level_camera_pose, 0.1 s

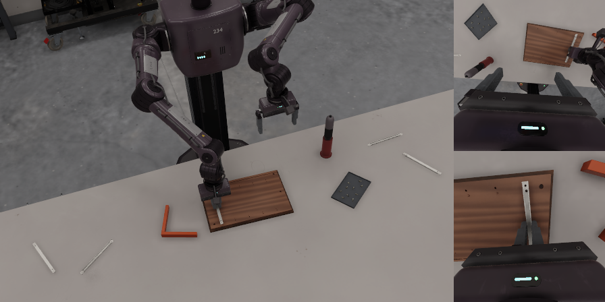R -146 1533 1092, 0 100 0, -97 0 -24, 9. L 86 1203 1175, 0 100 0, -96 0 -29, 110. Base. Camera 2324, -5 75 66, 100 7 0
R464883523500600500403500476009 L521801544500600500404500471110 B500500500

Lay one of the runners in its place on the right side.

R464884523500600500403500476000
